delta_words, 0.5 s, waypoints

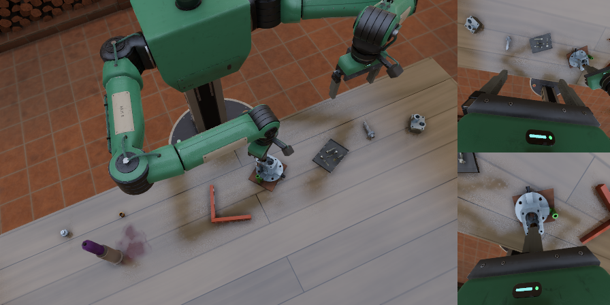R 25 961 482, 0 100 0, -53 0 -85, 0. L 276 744 578, 0 100 0, -92 0 -39, 110. Camera 1062, -8 88 46, 100 9 0

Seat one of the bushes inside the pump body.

R down 4 near 1 tipaway 0 L right 0
